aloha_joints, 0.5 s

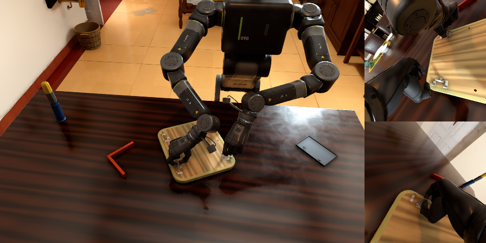R joints 70 26 -87 62 34 -91 112, 602 -296 46, 4 -12 -99, 37 -92 13, 0, tips 17 37 107, 19 53 107, 7 45 63, -10 43 56, -22 42 51. L joints 73 8 -90 76 45 -56 49, 541 -85 80, 0 0 -100, -87 49 0, 13, tips 18 -27 106, 17 -67 108, 6 -43 74, -10 -41 66, -21 -39 59. Torso joints 307. Base. Camera 1301 -191 943, -73 -9 -68, -11 99 -1
[1.266, 0.147, -1.567, 1.325, 0.778, -0.973, 0.856, 0.13, 0.018, -0.027, 0.106, 0.017, -0.067, 0.108, 0.006, -0.043, 0.074, -0.010, -0.041, 0.066, -0.021, -0.039, 0.059, 1.216, 0.447, -1.526, 1.087, 0.593, -1.580, 1.960, 0.00, 0.017, 0.037, 0.107, 0.019, 0.053, 0.107, 0.007, 0.045, 0.063, -0.010, 0.043, 0.056, -0.022, 0.042, 0.051, 0.307, 0.000, 0.000, 0.000]

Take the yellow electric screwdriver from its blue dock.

[1.266, 0.148, -1.567, 1.325, 0.778, -0.973, 0.856, 0.14, 0.018, -0.027, 0.106, 0.017, -0.067, 0.108, 0.006, -0.043, 0.073, -0.010, -0.041, 0.065, -0.021, -0.039, 0.059, 1.216, 0.447, -1.526, 1.087, 0.592, -1.580, 1.961, 0.05, 0.017, 0.032, 0.107, 0.018, 0.062, 0.107, 0.007, 0.043, 0.070, -0.010, 0.041, 0.064, -0.022, 0.041, 0.055, 0.307, 0.000, 0.000, 0.000]
